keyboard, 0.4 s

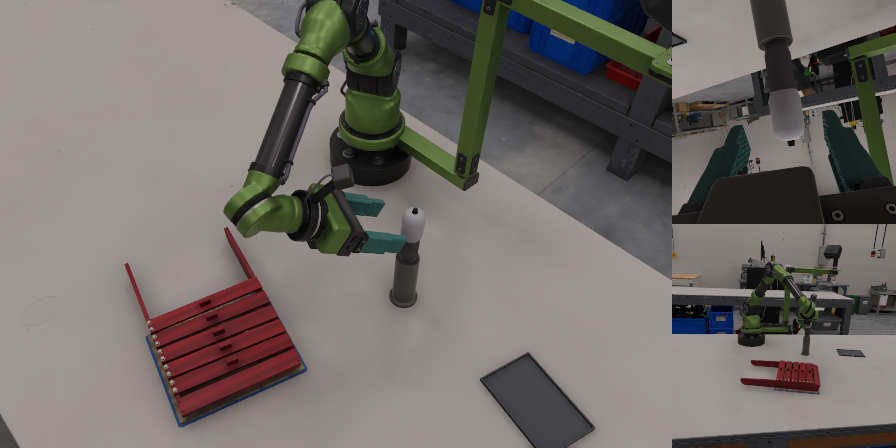R 68 707 661, 81 48 33, -37 -2 93, 66. Camera 910, 0 73 68, 100 0 0

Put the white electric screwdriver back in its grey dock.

> a36 r38 s16 z4
